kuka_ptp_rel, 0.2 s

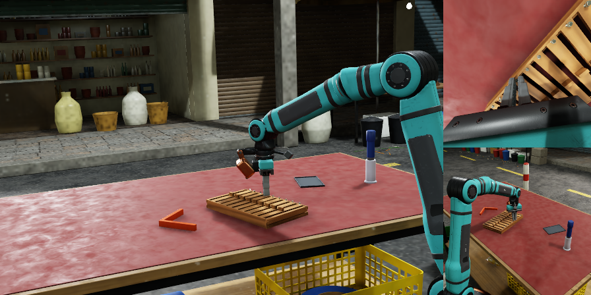R joints -12 11 103 -1 66 -47, 721 144 44, -1 0 -100, -86 51 1, 6. Base. Camera -666 1140 532, 85 -50 -19, -52 -85 -5

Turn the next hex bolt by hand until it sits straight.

PTP_REL {A1 -0.05, A2 -0.01, A3 0.02, A4 -0.17, A5 -0.15, A6 24.03}
GRIP(6.5)
